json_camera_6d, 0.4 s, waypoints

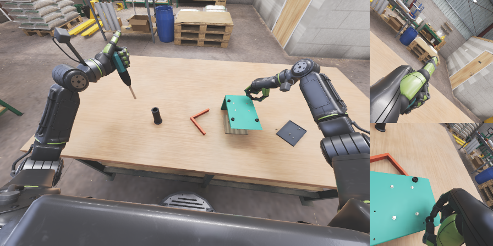R 343 -122 654, 0 59 81, -74 -55 40, 3, tips 18 34 106, 19 60 108, 7 45 63, -10 43 56, -22 42 51. L -185 -260 480, 92 -23 32, 38 74 -56, 0, tips 65 -96 80, 22 -36 65, 5 -34 70, -11 -34 72, -28 -40 76. Base. Head 6 54. Camera 1358, 0 -59 -81
{"right": {"position": [0.343, -0.122, 0.654], "rotation": [-0.676, 0.594, -0.437, -0.737, -0.546, 0.399], "gripper": 0.003, "thumb": [0.018, 0.034, 0.106], "index": [0.019, 0.060, 0.108], "middle": [0.007, 0.045, 0.063], "ring": [-0.010, 0.043, 0.056], "little": [-0.022, 0.042, 0.051]}, "left": {"position": [-0.185, -0.260, 0.480], "rotation": [0.106, -0.637, -0.763, 0.378, 0.736, -0.561], "gripper": 0.000, "thumb": [0.065, -0.096, 0.080], "index": [0.022, -0.036, 0.065], "middle": [0.005, -0.034, 0.070], "ring": [-0.011, -0.034, 0.072], "little": [-0.028, -0.040, 0.076]}, "base": [0.000, 0.000, 0.000], "head": [0.099, 0.941]}

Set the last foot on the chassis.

{"right": {"position": [0.343, -0.110, 0.672], "rotation": [-0.675, 0.595, -0.436, -0.738, -0.545, 0.398], "gripper": 0.000, "thumb": [0.019, 0.040, 0.104], "index": [0.019, 0.054, 0.104], "middle": [0.007, 0.045, 0.063], "ring": [-0.011, 0.044, 0.055], "little": [-0.021, 0.042, 0.051]}, "left": {"position": [-0.185, -0.260, 0.479], "rotation": [0.114, -0.639, -0.761, 0.378, 0.736, -0.561], "gripper": 0.000, "thumb": [0.065, -0.096, 0.080], "index": [0.022, -0.037, 0.062], "middle": [0.005, -0.036, 0.063], "ring": [-0.011, -0.035, 0.067], "little": [-0.028, -0.040, 0.074]}, "base": [0.000, 0.000, 0.000], "head": [0.098, 0.941]}
